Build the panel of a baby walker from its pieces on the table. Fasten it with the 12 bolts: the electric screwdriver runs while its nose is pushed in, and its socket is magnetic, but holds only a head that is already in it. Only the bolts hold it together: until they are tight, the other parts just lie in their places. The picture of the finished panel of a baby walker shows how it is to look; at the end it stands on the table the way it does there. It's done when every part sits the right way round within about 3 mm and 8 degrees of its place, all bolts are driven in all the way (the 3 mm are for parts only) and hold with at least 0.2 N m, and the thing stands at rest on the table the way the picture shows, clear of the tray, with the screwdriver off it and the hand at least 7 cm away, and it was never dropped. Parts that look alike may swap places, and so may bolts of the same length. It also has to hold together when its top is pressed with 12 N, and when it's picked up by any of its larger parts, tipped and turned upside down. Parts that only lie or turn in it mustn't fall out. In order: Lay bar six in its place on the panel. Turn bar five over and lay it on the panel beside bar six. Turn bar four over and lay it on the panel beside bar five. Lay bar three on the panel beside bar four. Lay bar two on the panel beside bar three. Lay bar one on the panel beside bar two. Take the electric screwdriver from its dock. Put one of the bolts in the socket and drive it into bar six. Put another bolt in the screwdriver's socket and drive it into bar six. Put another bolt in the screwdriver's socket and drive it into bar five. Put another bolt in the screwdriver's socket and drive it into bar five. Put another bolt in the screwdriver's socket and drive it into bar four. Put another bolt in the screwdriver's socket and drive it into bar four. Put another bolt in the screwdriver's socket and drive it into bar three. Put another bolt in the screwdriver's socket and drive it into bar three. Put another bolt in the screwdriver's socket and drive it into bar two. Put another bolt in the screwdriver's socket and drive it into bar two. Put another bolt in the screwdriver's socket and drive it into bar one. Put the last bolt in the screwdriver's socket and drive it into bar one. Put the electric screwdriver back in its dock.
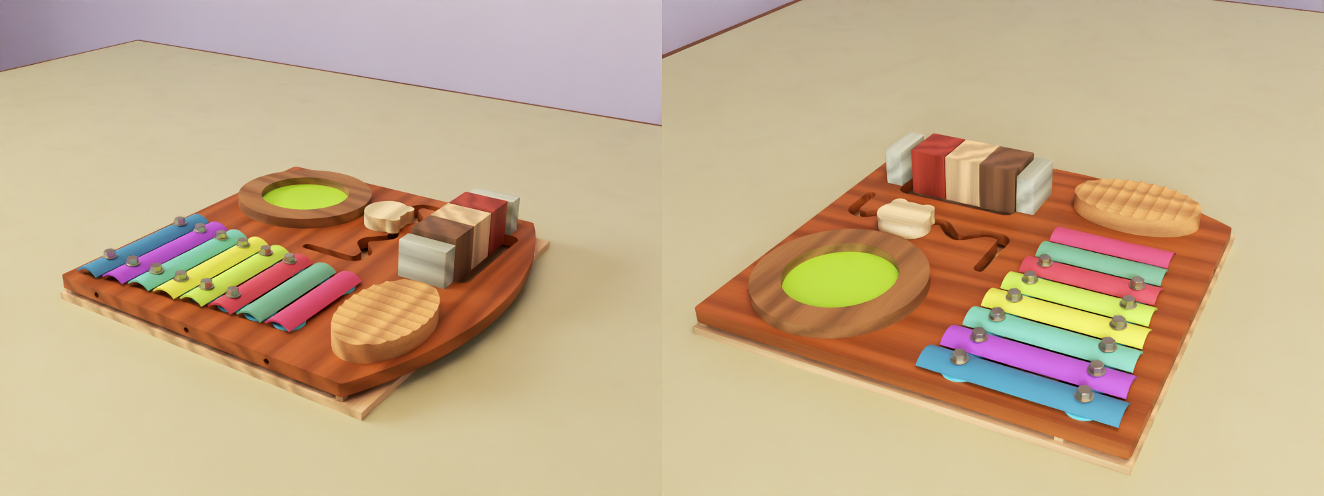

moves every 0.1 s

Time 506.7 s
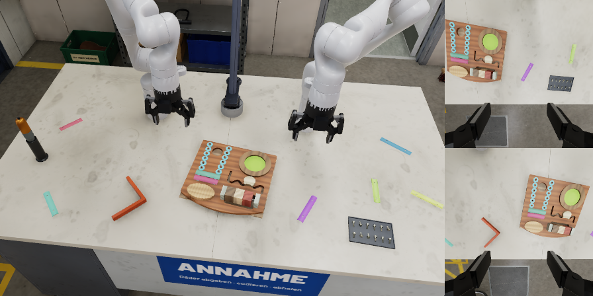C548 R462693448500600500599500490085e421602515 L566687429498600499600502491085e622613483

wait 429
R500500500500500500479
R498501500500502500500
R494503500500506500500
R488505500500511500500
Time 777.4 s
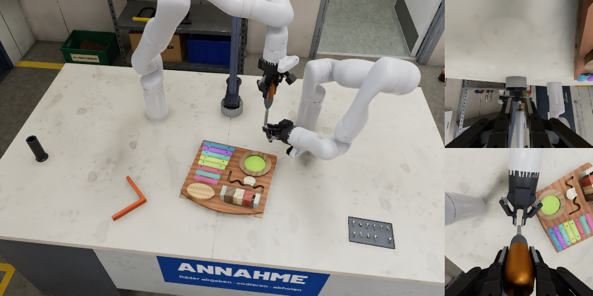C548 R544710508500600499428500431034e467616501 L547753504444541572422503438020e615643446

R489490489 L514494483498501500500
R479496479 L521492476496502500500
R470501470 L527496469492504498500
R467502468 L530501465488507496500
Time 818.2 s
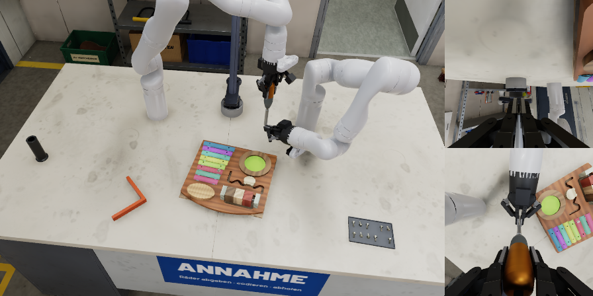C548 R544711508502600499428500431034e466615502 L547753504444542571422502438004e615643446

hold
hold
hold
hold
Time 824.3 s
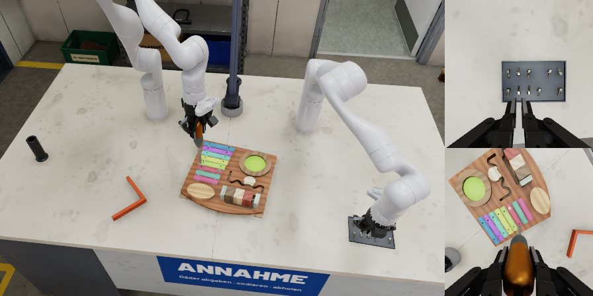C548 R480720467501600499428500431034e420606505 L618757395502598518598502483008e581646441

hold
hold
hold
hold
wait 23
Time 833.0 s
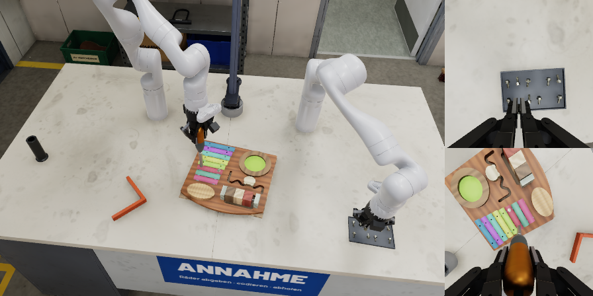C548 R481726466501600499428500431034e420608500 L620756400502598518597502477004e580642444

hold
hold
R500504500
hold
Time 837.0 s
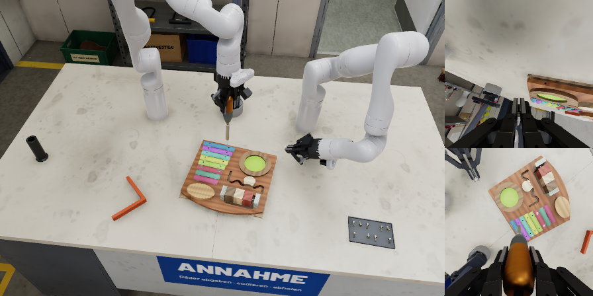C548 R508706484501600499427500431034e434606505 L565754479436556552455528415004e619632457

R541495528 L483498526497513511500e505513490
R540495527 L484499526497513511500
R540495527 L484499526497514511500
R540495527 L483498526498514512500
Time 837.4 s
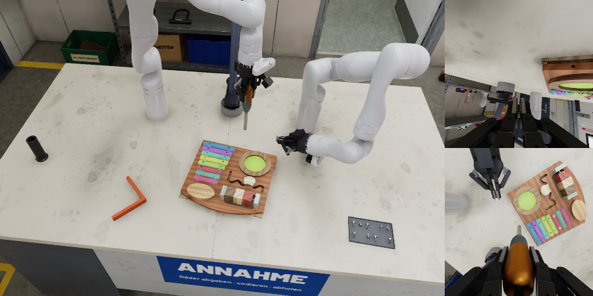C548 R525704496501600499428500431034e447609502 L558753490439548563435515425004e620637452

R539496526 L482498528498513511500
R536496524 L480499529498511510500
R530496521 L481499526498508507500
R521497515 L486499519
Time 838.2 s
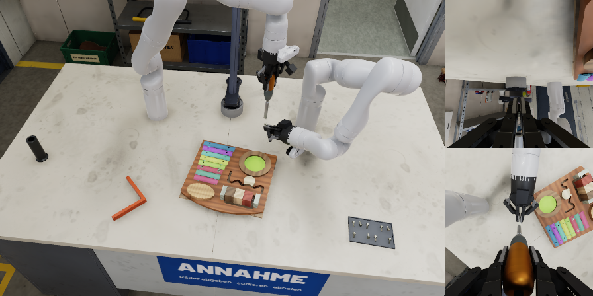C548 R543702509501600499428500431034e464614503 L547753504444542572422502438004e616644446

R500499500
hold
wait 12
R501504499
R502509498
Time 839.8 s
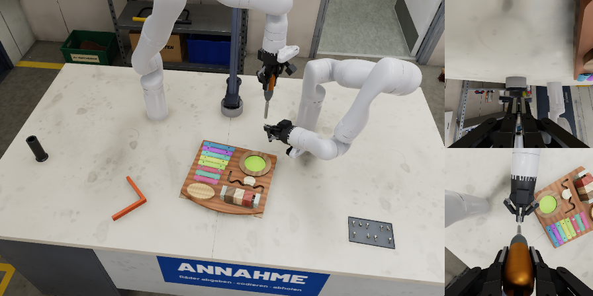C548 R543702509502600499428501431034e464614503 L547753504444542572422502438004e616644446

R501513497
R501511498
R501508499
R500505500e501503495
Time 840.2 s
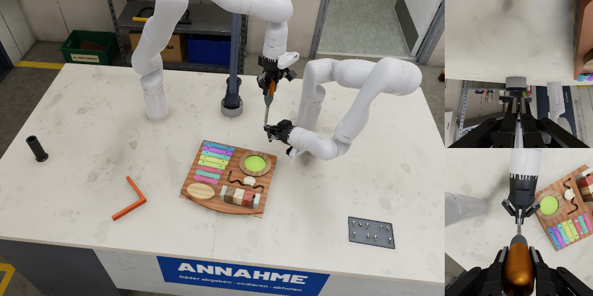C548 R544708508501600499428500431034e466615502 L547753504444541572422502438004e616644446

R500503500
R500503499
R500503500
R500503500
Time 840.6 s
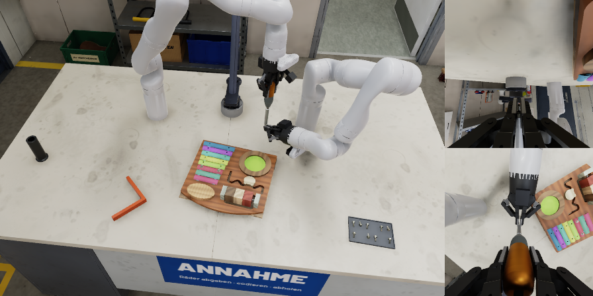C548 R544709508502600499428500431034e466616501 L547753504444542572422502438004e616644446

R500504500 L500499501
R500505500
R499506500
R499506500
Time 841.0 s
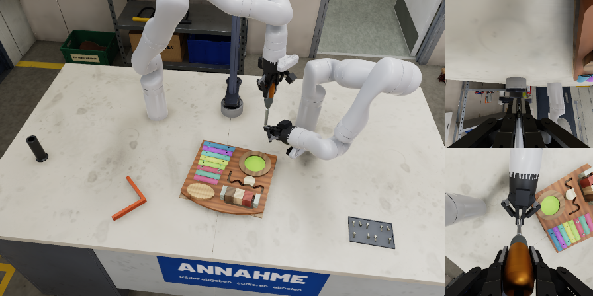C548 R544710508502600499428500431034e466616500 L547753504444542571422502438004e616644446

hold
hold
hold
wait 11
R500502500
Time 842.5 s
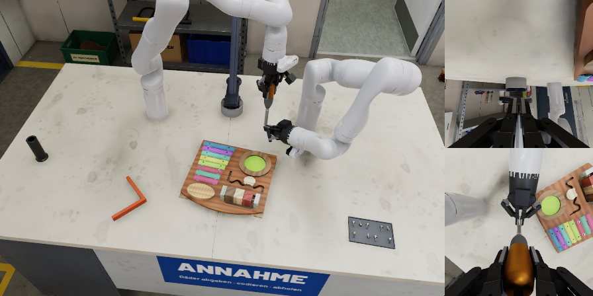C548 R544711508502600499428501431034e466616500 L547753504444542572422502438004e616644446

R500500500 L500499500501500500514
hold
hold
hold
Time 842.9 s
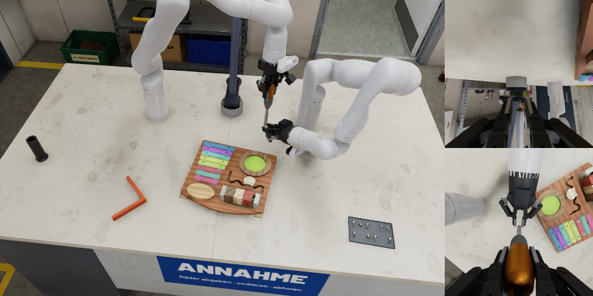C548 R544711508501600499428500431034e466616500 L547753504444541572422503438020e616644446

R500498499 L501500498
R499492499 L504498495
R496488498 L508495490499500500489
R484490491 L515493482497501500500
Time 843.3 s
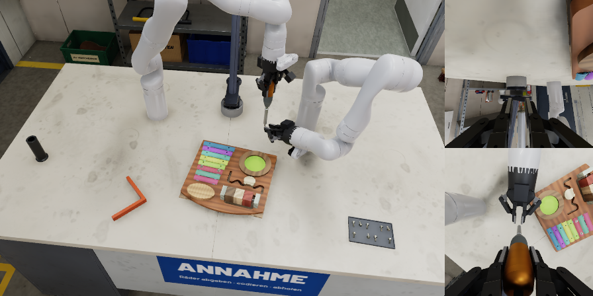C548 R542708507502600499428501431034e465615501 L549751501444542572422502438020e616642447

R469498482 L522493474495502499500
R459502476 L529497468492505498500
R456502476 L533502465488508497500
R454502475 L536505463485510497500
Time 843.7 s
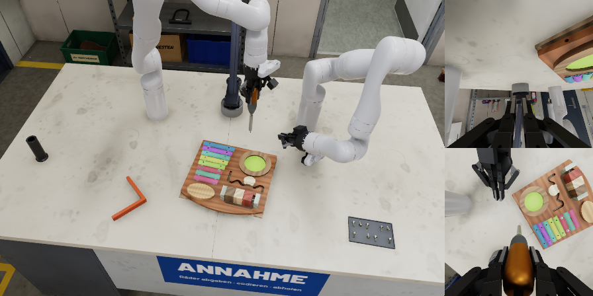C548 R525709497502600499428501431034e450610502 L562750488451554569417496444008e617633455

R453502475e462491504 L537505462484510497500
R455502476 L536504462484510496500
R456503475 L535504462484510496500
R456504475 L536504462484510496500
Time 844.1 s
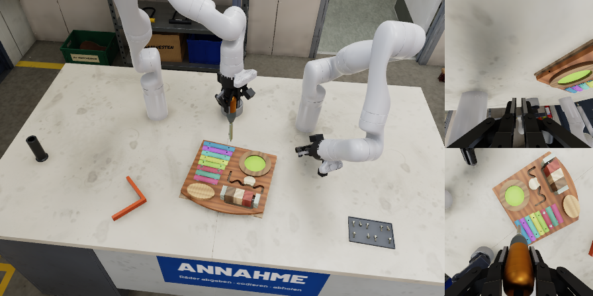C548 R506711486502600499428501431034e435606505 L577752472463571560410488459008e616626462

R456503475 L537505461484510496500
R456503476 L536505461484510496500
R455504476 L536504461484510496500
R460510479 L536503461483510496500e506492513
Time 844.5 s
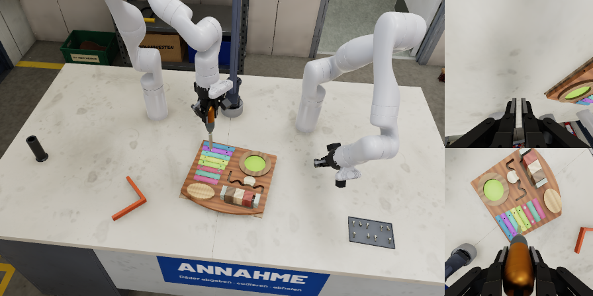C548 R488713476502600499428501431034e423604510 L593753456475585546404486475008e617622466

R469517484 L536504461483510496500
R483519490 L536505461483510496500
R493516496 L536504461484509496500
R500508500 L536503461484509496500
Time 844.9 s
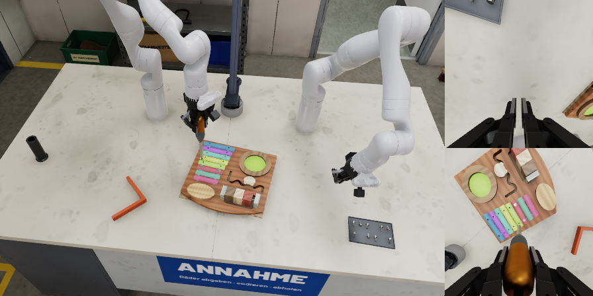C548 R481720473501600499428500431034e420604508 L608754440485595528401487492008e620620470

R501503500 L536503462484509496500
L537503461483510496500
L536503462483510497500
L535502461483509497500
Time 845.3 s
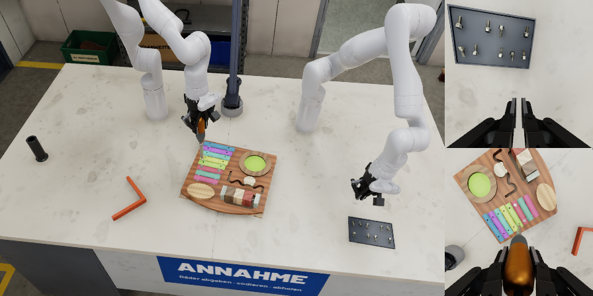C548 R481721473501600499428500431034e420605508 L623755423492600506401492509008e625620474

L535502462484509496500
L533503465485509496500
L530503469486508497500
L522502476489505498500
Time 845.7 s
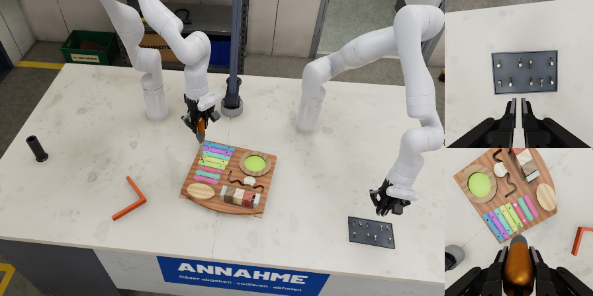C548 R481721473501600499428500431034e420605508 L637756409497599487402500522008e632622476

L513501484493503499500
L506501493496502500500
hold
hold
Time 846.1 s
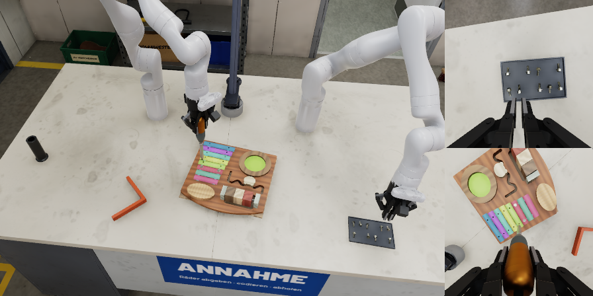C548 R481721473501600499428500431034e420605508 L639756407497598482403501524008e636623477

L499500500
hold
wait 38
L500501499
R502501499 L499505497
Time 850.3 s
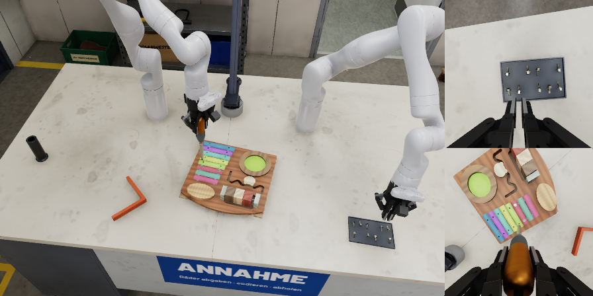C548 R481721473501600499428500431034e420605508 L639756407497598482403501524008e636623477

R503503497 L497509493
R503504497 L496515489
R501503498 L497518487
L498519490
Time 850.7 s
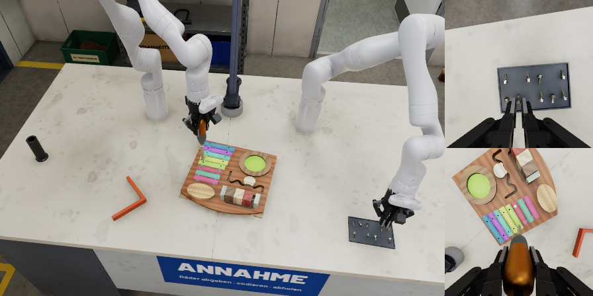C548 R482722472501600499428500431034e421606505 L638762403497598482403501524008e636627471

R500501500e498502496 L499515493
L499511497
R500501501 L500508499
R500501501 L500505500
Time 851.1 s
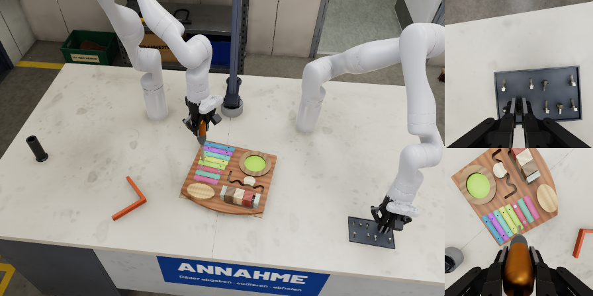C548 R482723472501600499428500431034e420606504 L638767401497598482403501524008e637631468

R500502500 L500505500500500500492
R500503500
R500503500 L500500500
R499503500 L499496501
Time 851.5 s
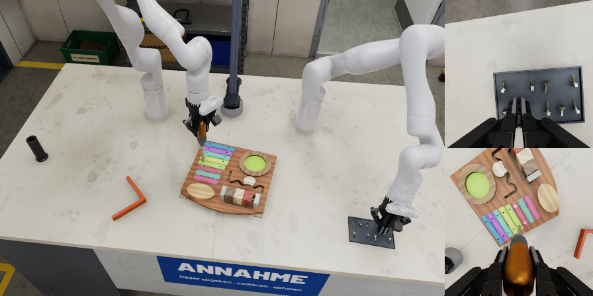C548 R482725472501600499428500431034e421606504 L638768401497598482403502524004e637631467

L499489501
R500501500 L500478499
L501473499
L501477499
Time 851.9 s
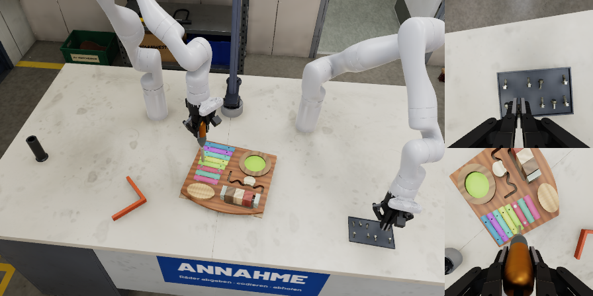C548 R482725472501600499428500431034e421606503 L637761401497598482403502524004e635627471

L501485500
L500493501
L500497500
hold
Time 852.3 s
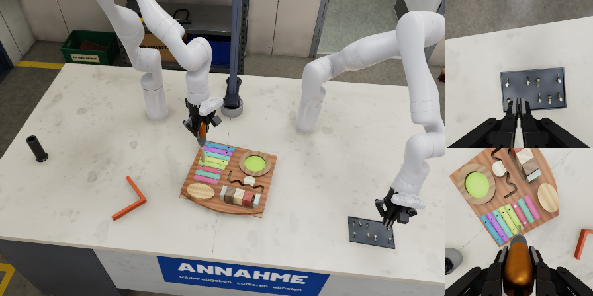C548 R482725472501600499428500431034e421606503 L638756401497598482403501524004e635625473

hold
hold
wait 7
R500502500 L497500503501499500500
R500505500 L494499507503498500500
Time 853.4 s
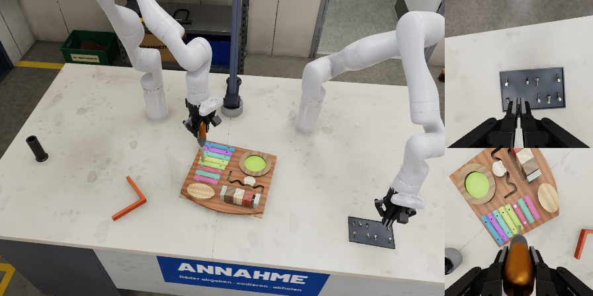C548 R482725472501600499428500431034e421606503 L637757402497598483403501523004e634625473

R500506500 L486499516506497501500
L479499525510495502500
L471500533513493502500
L468498537515491502500
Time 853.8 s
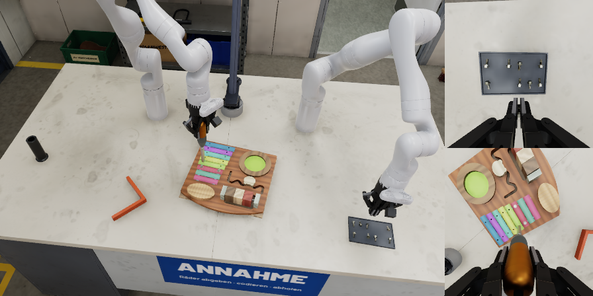C548 R482726472501600499428500431034e421607503 L627756413495600497401496514004e628623472

R499504500 L466499540516491503500
L465499541516491504500e489499496
L465498541516491504500
L465498540516491504500
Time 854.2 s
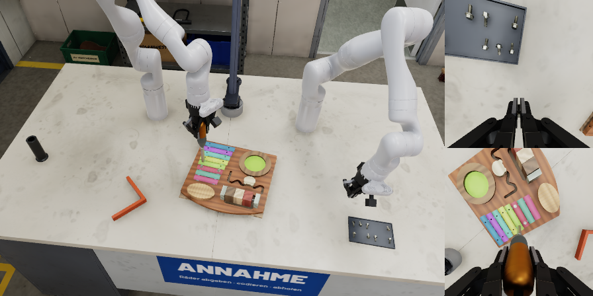C548 R482726472501600499428501431034e421607503 L613756430489598518401489499004e622621470

L465499540517491503500
R500504500 L465499541517491503500
L464498541516491504500
L464498540516490504500
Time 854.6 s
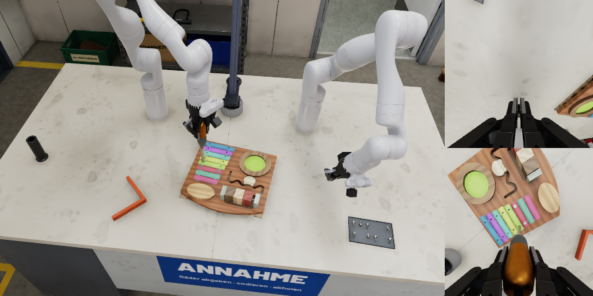C548 R482726472501600499428500431034e421607502 L600755444482591536402487484004e618622467

L464499540516490504500
R499504500 L464499540516491504500
L464498539516491504500
L464497539516491504500
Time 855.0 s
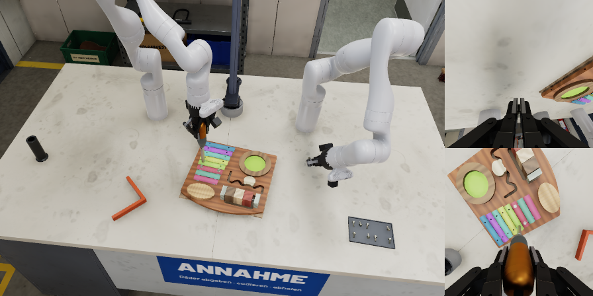C548 R482727472501600499428501431034e421607502 L583755463470578555407488466004e615625463

L465497540516491504500
R500504501 L465498540516490504500
L465498540516490504500
L465498539515490504500e507518485
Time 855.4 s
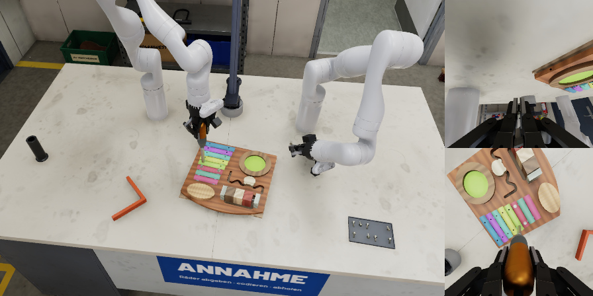C548 R482727472501600499428500431034e421607502 L567754480458562566413493451004e615630457

L465498539515491504500
R499504500 L466498538515490503500
L467497537514491503500
L469498535511493503500
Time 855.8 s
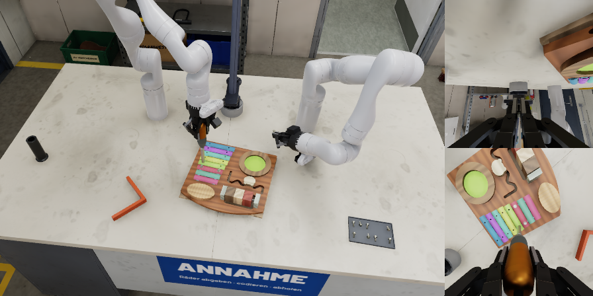C548 R482727472501600499428500431034e421607502 L555753495448547571419500441004e617640449

L476499528507495502500
L484500519
L492500510
hold
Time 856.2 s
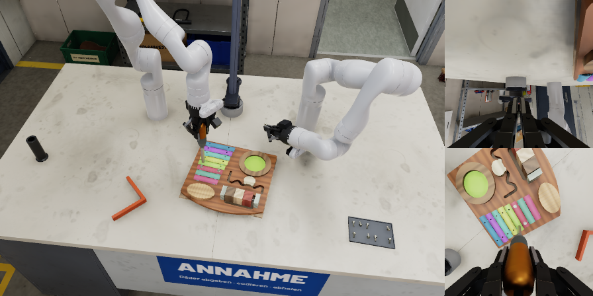C548 R482727472502600499428500431034e421607502 L547753504444541572422502438004e616644446

R500504500
hold
hold
hold
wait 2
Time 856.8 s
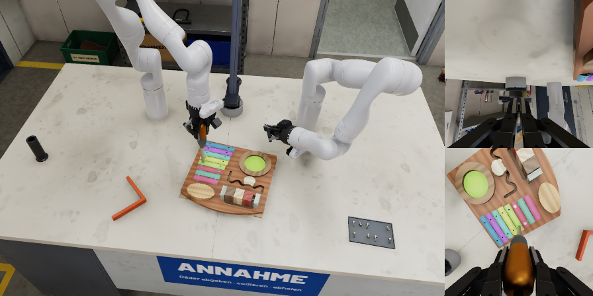C548 R482727472501600499428500431034e421607502 L547753504444542572422502437004e616644446

hold
hold
hold
hold
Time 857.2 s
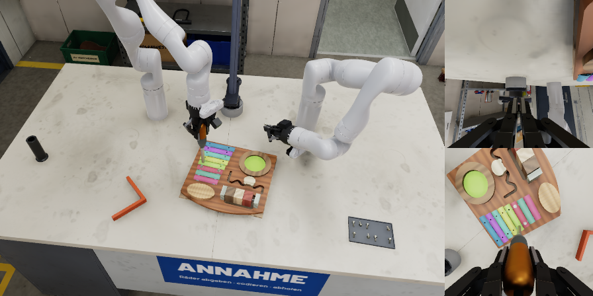C548 R482727472501600499428500431034e421607502 L547753504444542572422502437004e616644446

R499499501
R499493501
R499483501
R500471500
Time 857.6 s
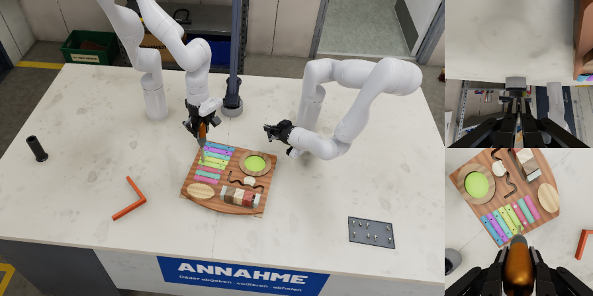C548 R482724472502600499428500431034e421606505 L547753504444542572422502437004e616644446

R505462502
R511461506
R523467514
R535478520
